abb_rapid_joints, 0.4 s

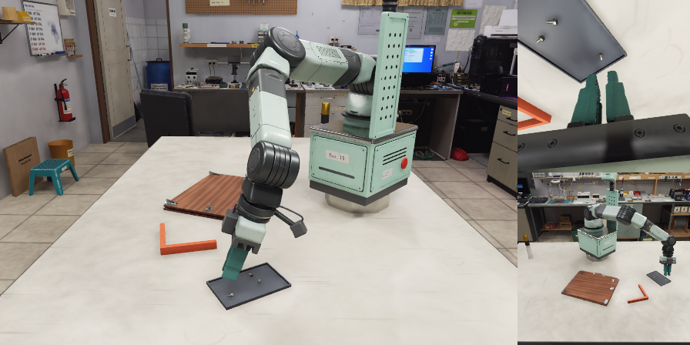R joints -79 77 48 74 -85 58 104, -97 595 64, 23 26 -94, -75 66 0, 12. Camera -596 1012 487, 67 -66 -33, -70 -72 1
MoveAbsJ [-79.1,76.5,48.0,74.4,-84.6,57.9,103.7], vmax, fine, tool0;
g_MoveTo 12.3;

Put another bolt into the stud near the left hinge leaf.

MoveAbsJ [-83.2,75.5,42.3,77.9,-93.0,57.4,115.6], vmax, fine, tool0;
